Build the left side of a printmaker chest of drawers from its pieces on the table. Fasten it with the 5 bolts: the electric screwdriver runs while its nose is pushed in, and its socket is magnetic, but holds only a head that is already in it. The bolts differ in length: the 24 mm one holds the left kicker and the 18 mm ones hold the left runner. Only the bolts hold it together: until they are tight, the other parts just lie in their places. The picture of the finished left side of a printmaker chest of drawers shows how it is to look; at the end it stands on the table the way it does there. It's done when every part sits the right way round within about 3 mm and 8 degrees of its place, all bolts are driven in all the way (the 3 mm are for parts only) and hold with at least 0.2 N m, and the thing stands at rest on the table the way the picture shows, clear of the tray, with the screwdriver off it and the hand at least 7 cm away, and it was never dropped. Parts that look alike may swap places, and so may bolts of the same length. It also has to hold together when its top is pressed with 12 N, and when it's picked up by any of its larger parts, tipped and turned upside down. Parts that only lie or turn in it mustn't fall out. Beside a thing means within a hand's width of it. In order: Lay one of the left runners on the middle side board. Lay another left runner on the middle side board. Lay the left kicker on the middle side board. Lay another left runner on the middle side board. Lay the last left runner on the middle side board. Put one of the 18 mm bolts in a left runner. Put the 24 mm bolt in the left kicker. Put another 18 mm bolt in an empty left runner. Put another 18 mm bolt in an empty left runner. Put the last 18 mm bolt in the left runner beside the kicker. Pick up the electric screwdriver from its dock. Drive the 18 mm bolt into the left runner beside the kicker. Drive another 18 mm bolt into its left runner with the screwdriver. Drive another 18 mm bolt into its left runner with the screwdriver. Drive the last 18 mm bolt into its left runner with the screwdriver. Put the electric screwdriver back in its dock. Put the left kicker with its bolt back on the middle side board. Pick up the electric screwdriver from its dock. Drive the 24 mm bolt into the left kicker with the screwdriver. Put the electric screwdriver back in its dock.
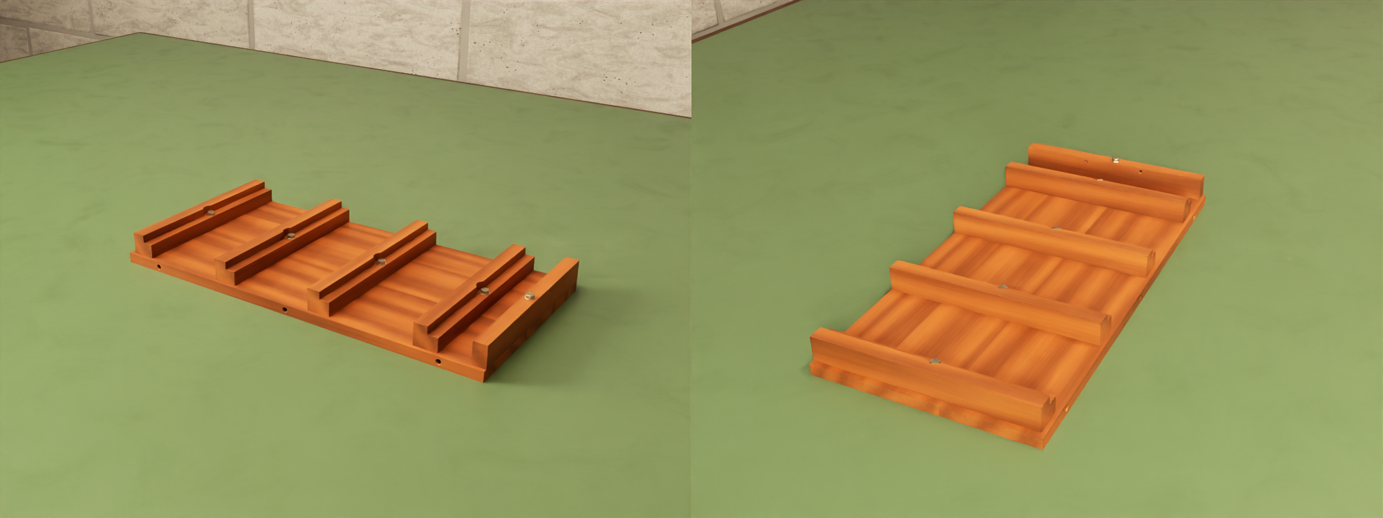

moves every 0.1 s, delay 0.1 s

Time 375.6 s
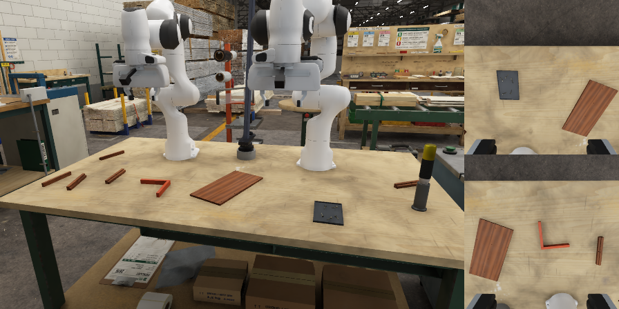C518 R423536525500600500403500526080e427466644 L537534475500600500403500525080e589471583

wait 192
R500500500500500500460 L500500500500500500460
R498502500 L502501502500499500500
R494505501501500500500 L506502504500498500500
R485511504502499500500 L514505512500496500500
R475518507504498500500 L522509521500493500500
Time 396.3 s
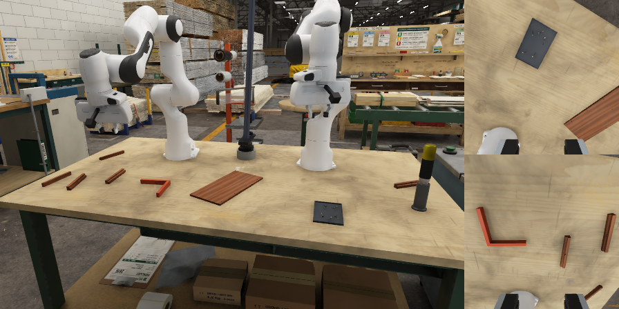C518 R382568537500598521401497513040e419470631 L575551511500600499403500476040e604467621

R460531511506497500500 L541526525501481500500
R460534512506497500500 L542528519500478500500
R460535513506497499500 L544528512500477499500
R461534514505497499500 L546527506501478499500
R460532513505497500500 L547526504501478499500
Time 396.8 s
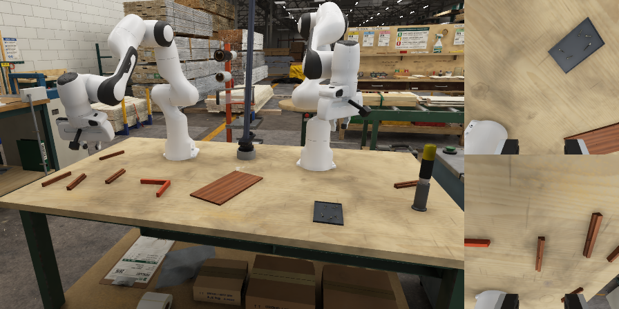C518 R359588544500594533400498506040e410477617 L600567522500600500421500438040e604469632

R459532513506497500500 L547526506500478500500
R458531512506497499500 L547525507499479499500
R458530512506498499500 L546524507500480499500
R461528511505498500500 L545523508500480499500
R465526508505497500500 L545523512500481499500
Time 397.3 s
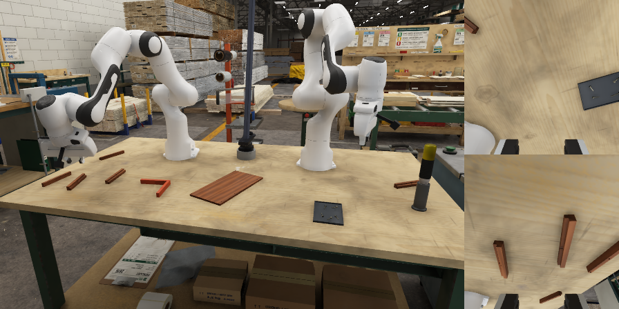C518 R337604551500590543400499501040e399488605 L625580525499600500451500413040e602467624

R473519506504498500500 L544523516500481499500
R483511503502499500500 L544525518500481499500
R492503501 L545525519500481499500
R498501500 L546524519500482499500
L546522518500482499500
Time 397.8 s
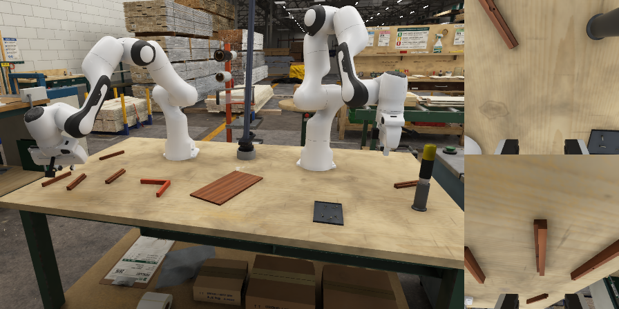C518 R329609553499589546400500499040e394494602 L646591533499600500481500402040e604466615

L545523518500482499500
L544524519500481499500
L544525521500481499500
L542523521500483499500
L539519519500485499500
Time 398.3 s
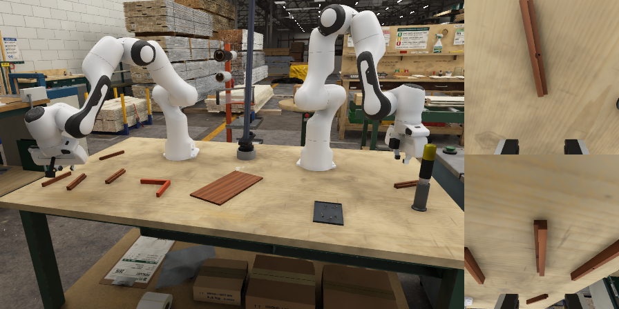C518 R329609553499589546400500499040e394494602 L669604544499600500515500401040e613467600

L530514514500488499500
L520510508500492499500
L510505502
hold
hold
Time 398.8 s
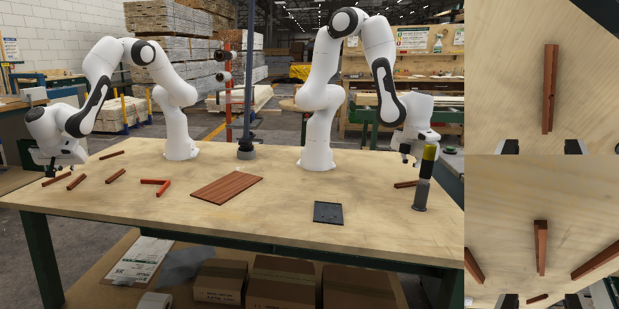C518 R329609553499589546400500499040e394494602 L680609549500600500530500405040e620470590

L500500500501500500500
hold
hold
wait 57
L501501500
L501503500
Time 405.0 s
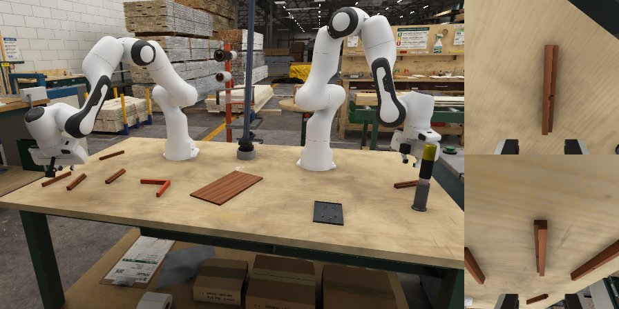C518 R329609553499589546400500499040e394494602 L680609549500600500530500405040e620470590

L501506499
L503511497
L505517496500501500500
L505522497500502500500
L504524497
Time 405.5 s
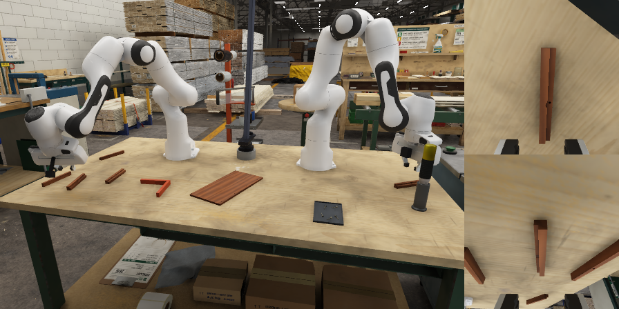C518 R329609553499589546400500499040e394494602 L682614548500600500529501404040e623473584

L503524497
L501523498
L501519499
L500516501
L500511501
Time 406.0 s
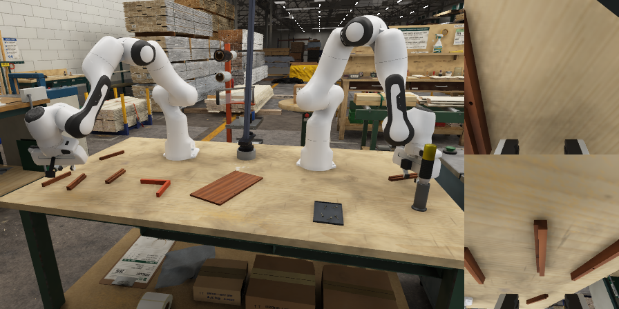C518 R329609553499589546400500499040e394494602 L683627547500600500528500404040e632481573

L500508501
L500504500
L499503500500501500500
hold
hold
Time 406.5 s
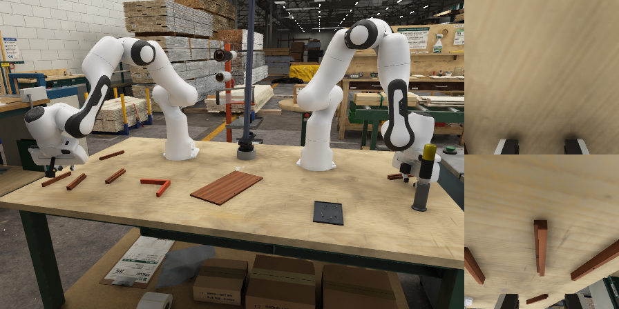C518 R329609553499589546400500499040e394494602 L683630547500600500527500404040e634483572

hold
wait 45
L500499500
L500496500
L500489500
L500481499
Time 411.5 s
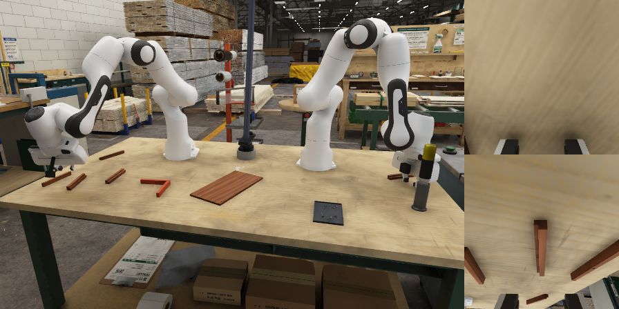C518 R329609553499589546400500499040e394494602 L683629547500600500527500404040e634482572

L501474499
L500472499
L500476500
L500484500
L500492500
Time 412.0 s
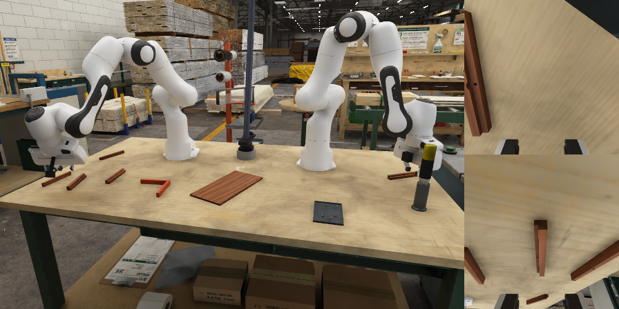C518 R329609553499589546400500499040e394494602 L683616547500600500527500404040e625475580

hold
hold
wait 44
L500500501
L501500505
L502500512
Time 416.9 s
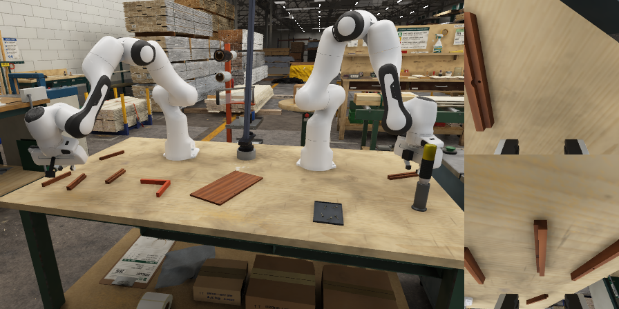C518 R329609553499589546400500499040e394494602 L683615547500600500527500404040e624474582

L505501525
L508501535
L508500540
L506500538
L504500528500501500500
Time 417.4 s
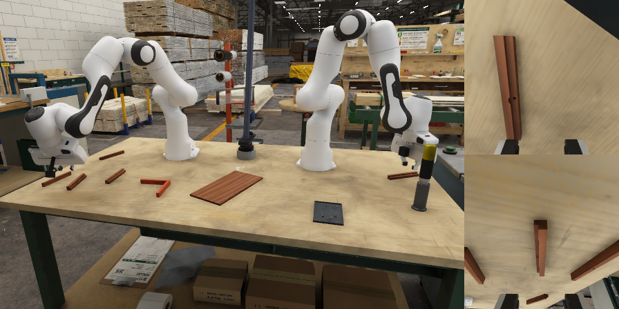C518 R329609553499589546400500499040e394494602 L686615560500600500527500404040e625473586

L502500516
L501500507
hold
hold
hold
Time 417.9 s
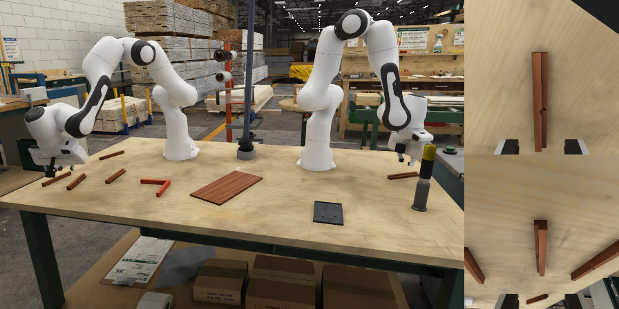C518 R329609553499589546400500499040e394494602 L687615569500600500526500403040e626472590

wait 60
L500501500
L499503500
L499508501
L500514500
L501519500
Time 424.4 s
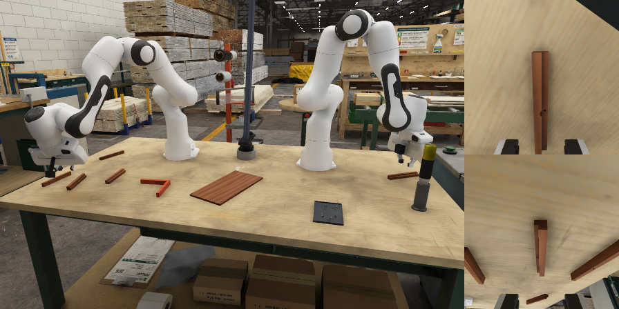C518 R329609553499589546400500499040e394494602 L687618569500600500526500403040e628474586

L501521500
L500521500500499500500
L499518500
L499513500
L500509500
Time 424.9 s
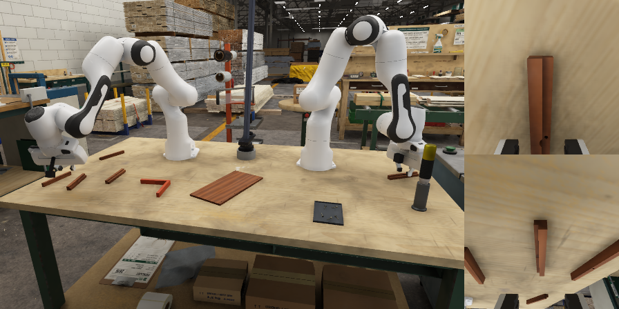C518 R329609553499589546400500499040e394494602 L687628569500600500527500404040e637480580

L500506500
L500503500
L500502499
hold
L500500500
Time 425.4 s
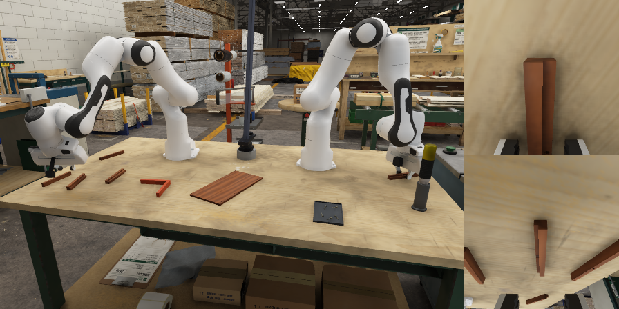C518 R329609553499589546400500499040e394494602 L687630569500600500527500404040e639481580

hold
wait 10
L500500500500500500460
hold
hold
hold
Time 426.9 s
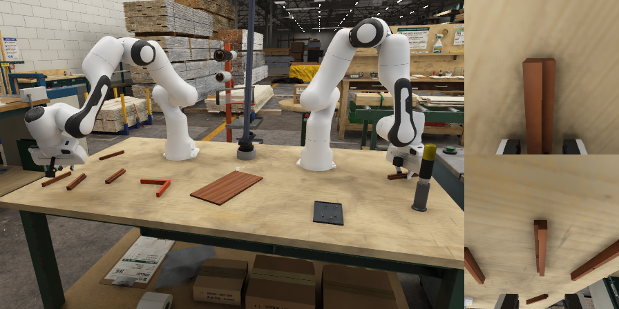C518 R329609553499589546400500499040e394494602 L687630569500600500527500404023e639481580

hold
hold
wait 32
L500498500
L500495500
L501490500
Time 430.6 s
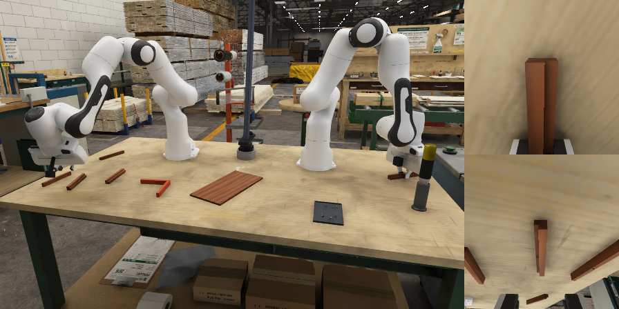C518 R329609553499589546400500499040e394494602 L687630569500600500527500404018e639481580

L501485501
L500479500500502500500
L498477499500504500500
L496480493500511500500
L492485487500520500500
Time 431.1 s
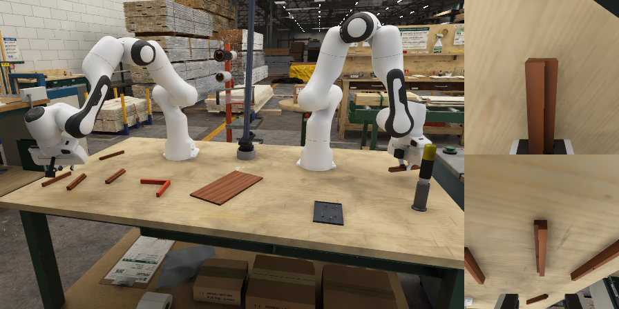C518 R329609553499589546400500499040e394494602 L687620569500600500522500403018e631475584

L488490479500528500500
L485495473500533500500
L481496468500536500500
L478495466500537500500
L474494466500536500500
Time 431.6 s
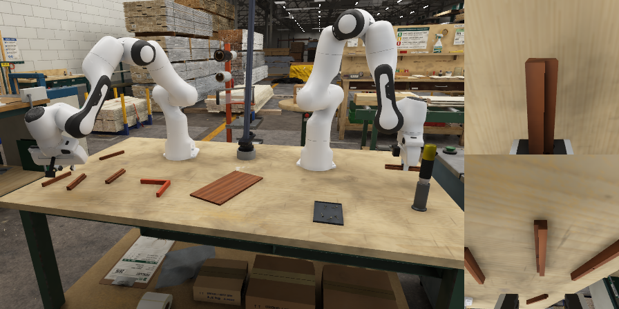C518 R329609553499589546400500499040e394494602 L677616554500600500459500409018e623472587

L470496466500534501500
L465496464499530501500
L461497464499527500500
L458498464500525500500
L457498465500524500500
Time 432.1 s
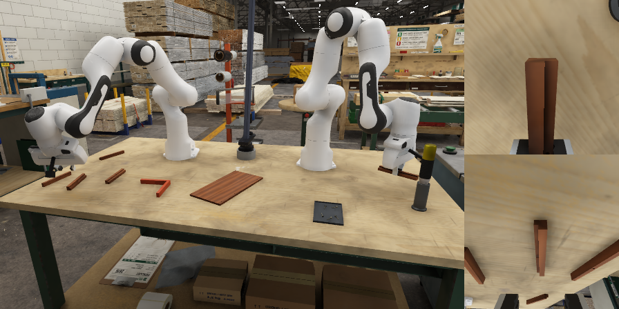C518 R329609553499589546400500499040e394494602 L658614535500600500417501444018e617471585

L456498468499523501500
L456499472499521501500
L453500478500518501500
L450500484500516500500
L449500487500516500500
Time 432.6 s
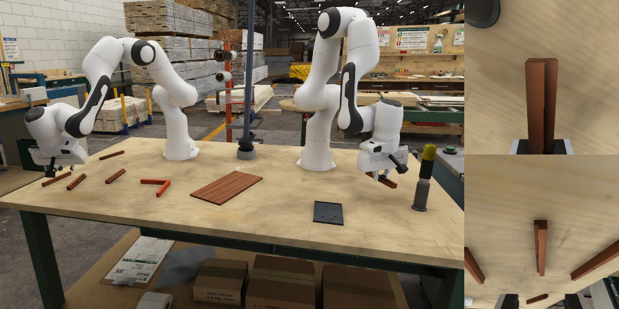C518 R329609553499589546400500499040e394494602 L634614522500600500402500478018e610471583

L448501487500516501500
L448501487500515501500
L449502487500515500500
L449501489499515500500
L448500493500516501500
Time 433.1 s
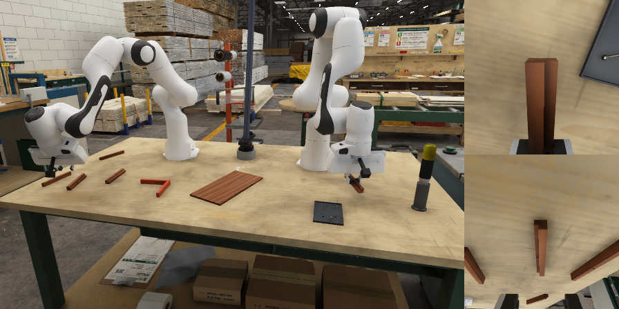C518 R329609553499589546400500499040e394494602 L606614516501600500400501507018e604471580

L447499499500516501500
L447499505500515501500
L446500511499515501500
L445501515500516501500
L446500518500516500500
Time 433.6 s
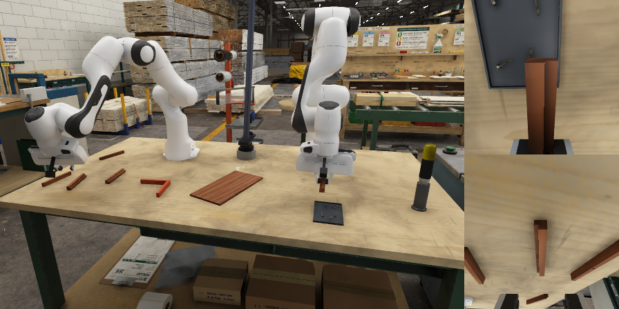C518 R329609553499589546400500499040e394494602 L578614519500600500406500535018e596471581

L447499517500516500500
L448498517500516501500
L449498517500516501500
L451499520500518501500
L454501524500520500500
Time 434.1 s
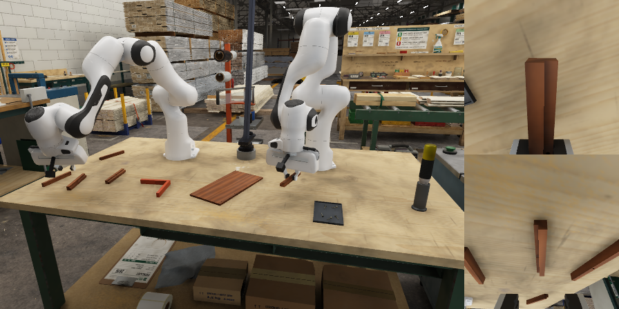C518 R329609553499589546400500499040e394494602 L553613528500600499419500559018e590471583

L457502530500522500500
L458502534500524500500
L460502536501526501500
L461502536501527501500
L464503537500530501500
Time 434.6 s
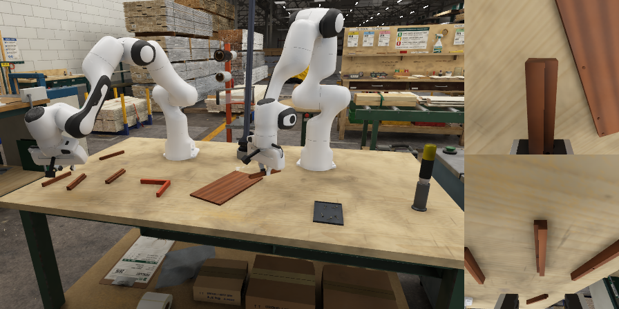C518 R329609553499589546400500499040e394494602 L529614547500600500457500590018e583472585

L468504538500533500500e491503496
L474505537500535500500
L478506534501536500500
L481506531501537501500
L485505528501536501500
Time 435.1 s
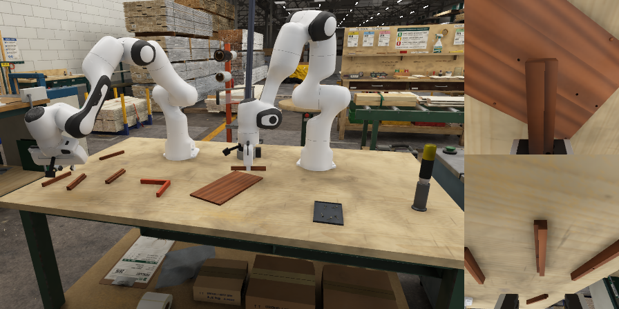C518 R329609553499589546400500499040e394494602 L516616565500600500514500599018e579473583

L489508523500531501500
L492512516500524500500
L496516510500515500500
L498516505500507500500
L500512502
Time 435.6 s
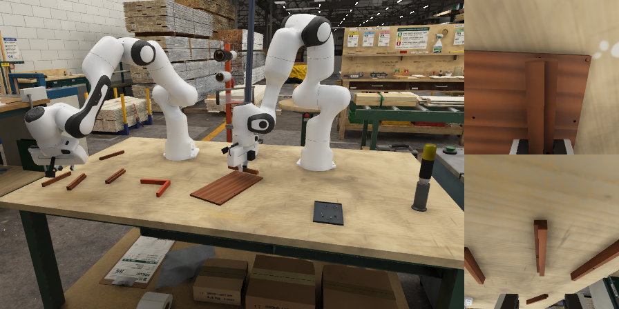C518 R329609553499589546400500499040e394494602 L512623574500600500556500583018e571478577

L500506500500501500500
L500503500
hold
L500500500
hold
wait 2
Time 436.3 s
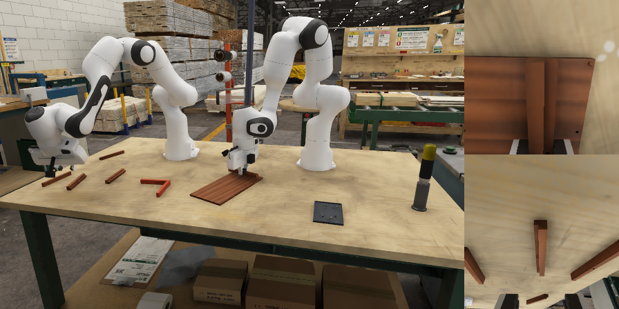C518 R329609553499589546400500499040e394494602 L511625574500600500557500582018e570479576

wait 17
L500501500
L500503499
L500505499500501500500
L500505499
L500505499
L500504499
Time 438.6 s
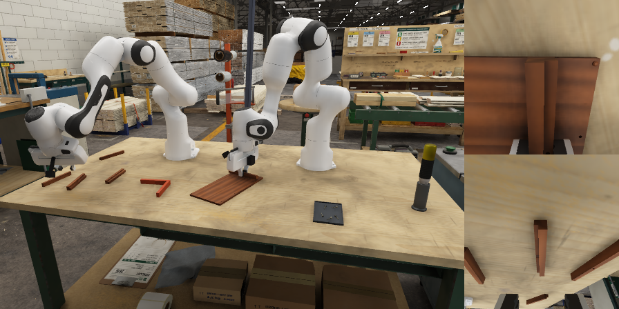C518 R329609553499589546400500499040e394494602 L512627574500600500558500582018e568481575

L500503501
L500502501
L501502499
L501503499
hold
